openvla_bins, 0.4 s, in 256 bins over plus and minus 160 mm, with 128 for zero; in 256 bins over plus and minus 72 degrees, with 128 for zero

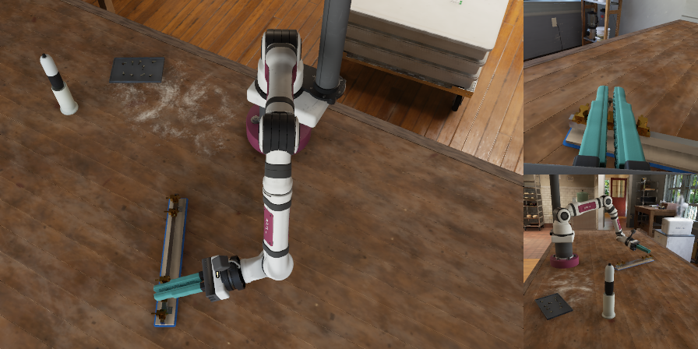R -207 240 1065, -96 26 9, -17 -82 54, 6. Camera 1848, -1 -55 -84

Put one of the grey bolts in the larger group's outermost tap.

135 153 115 128 128 128 21
